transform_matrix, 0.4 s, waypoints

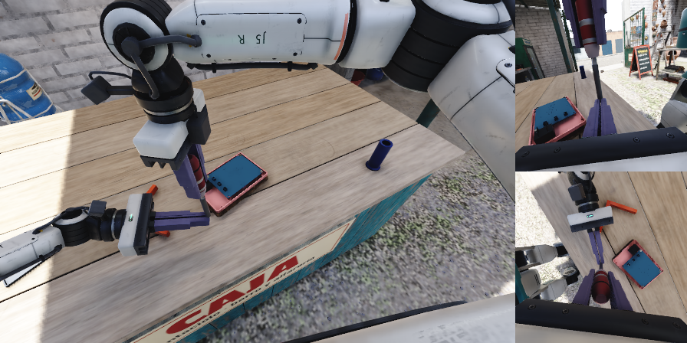R 419 50 224, 1 0 -100, 94 -35 0, 30. L 419 60 90, 0 -98 -22, -100 0 0, 3. Base. Camera 146 -15 558, 64 -13 -76, -20 -98 0
right matrix: 0.350 0.937 0.006 0.419 0.937 -0.350 0.004 0.050 0.005 0.004 -1.000 0.224; gripper: 0.030
left matrix: 0.003 -1.000 -0.004 0.419 -0.216 0.003 -0.976 0.060 0.976 0.004 -0.216 0.090; gripper: 0.003
base: 0.000 0.000 0.000

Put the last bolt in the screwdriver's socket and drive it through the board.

right matrix: 0.349 0.937 0.004 0.418 0.937 -0.349 0.005 0.051 0.006 0.002 -1.000 0.225; gripper: 0.001
left matrix: 0.004 -1.000 -0.004 0.419 -0.219 0.003 -0.976 0.060 0.976 0.005 -0.219 0.090; gripper: 0.016
